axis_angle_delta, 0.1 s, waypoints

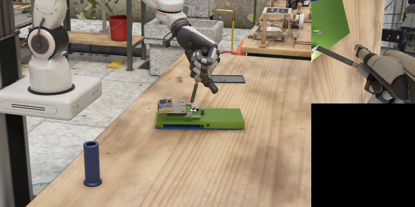R 631 -162 927, 2 -78 -62, 96 19 -22, 0, tips 93 135 113, 31 49 92, 8 49 78, -17 49 73, -40 54 83. Base. Camera 948 -1615 1415, -27 90 -34, 96 29 0

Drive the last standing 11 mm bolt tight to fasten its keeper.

position: -2.2 -0.4 0.4; rotation: -0.22 0.09 -0.97 13.5; gripper: 0.1; thumb: -0.2 0.1 0.0; index: 0.1 0.1 -0.4; middle: 0.0 0.3 0.0; ring: 0.0 0.2 -0.2; little: 0.0 0.1 0.0
base: 0.0 0.0 0.0
